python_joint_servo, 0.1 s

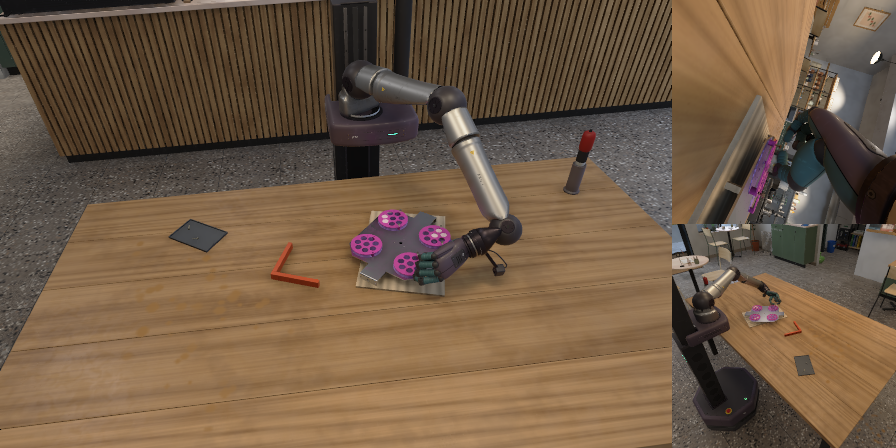R joints -31 85 -18 42 -46 87 52, 632 56 50, -49 -75 -44, 84 -55 0, 6, tips 17 32 106, 18 63 108, 6 44 74, -10 41 66, -21 39 60. Torso joints 667. Base. Camera 1455 -187 877, -78 5 -62, 10 99 -4
arm.servo_j([-0.548, 1.477, -0.308, 0.736, -0.801, 1.511, 0.911])
arm.gripper.move(0.006)
arm.move_thumb(0.017, 0.032, 0.106)
arm.move_index(0.018, 0.063, 0.108)
arm.move_middle(0.006, 0.044, 0.074)
arm.move_ring(-0.010, 0.041, 0.066)
arm.move_little(-0.021, 0.039, 0.060)
torso.move(0.667)
base.move(0.000, 0.000, 0.000)

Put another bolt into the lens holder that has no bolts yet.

arm.servo_j([-0.547, 1.433, -0.321, 0.792, -0.796, 1.509, 0.952])
arm.gripper.move(0.007)
arm.move_thumb(0.018, 0.032, 0.106)
arm.move_ring(-0.010, 0.040, 0.066)
